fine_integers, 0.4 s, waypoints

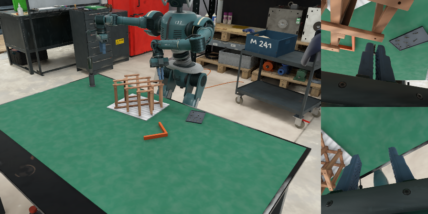R 441 -339 301, 1 0 -100, -35 -94 0, 46. L 388 142 208, 26 40 -88, -84 55 0, 6. Base. Camera 1646 1192 821, -69 -58 -44, -64 76 1
44121,-33947,30116,30899,-5594,131,4582,38768,14188,20797,-12774,23670,3244,598,0,0,0

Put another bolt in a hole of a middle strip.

44140,-33954,30108,30899,-5596,126,4582,38844,14174,20581,-12795,23660,3124,0,1,17,0
